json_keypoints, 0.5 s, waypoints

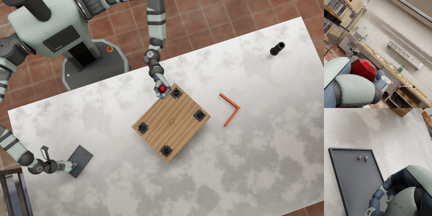R 578 -335 28, -3 -2 -100, 65 76 -3, 0, tips 15 34 91, 16 45 92, 6 37 55, -8 35 50. L 606 195 373, 56 -82 9, -82 -57 -9, 0, tips 30 -55 85, 16 -29 60, 4 -28 60, -8 -25 56. Base. Camera 777 107 1418, -13 8 -99, 55 83 0
{"right": {"points": [581.1, -332.6, 147.8, 571.2, -342.8, 28.2, 584.2, -327.6, 27.5], "thumb": [14.7, 33.8, 90.6], "index": [15.7, 44.8, 91.7], "middle": [5.8, 37.1, 55.5], "ring": [-8.1, 34.6, 49.7]}, "left": {"points": [538.4, 293.5, 362.0, 597.7, 189.1, 372.3, 614.0, 200.5, 374.1], "thumb": [30.5, -55.0, 85.2], "index": [16.4, -28.9, 60.4], "middle": [4.2, -27.8, 60.0], "ring": [-7.6, -25.1, 55.6]}, "base": [0.0, 0.0, 0.000]}

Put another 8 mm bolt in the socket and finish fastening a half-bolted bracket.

{"right": {"points": [566.0, -298.2, 145.0, 561.6, -307.7, 25.1, 568.6, -289.0, 25.0], "thumb": [14.8, 36.9, 89.0], "index": [16.0, 41.7, 90.0], "middle": [5.8, 37.1, 55.4], "ring": [-8.0, 34.6, 49.6]}, "left": {"points": [538.4, 293.3, 362.7, 597.6, 189.0, 372.6, 614.0, 200.3, 374.3], "thumb": [28.9, -60.0, 83.1], "index": [17.4, -37.8, 45.4], "middle": [3.9, -37.7, 49.9], "ring": [-8.4, -35.0, 43.6]}, "base": [0.0, 0.2, 0.000]}
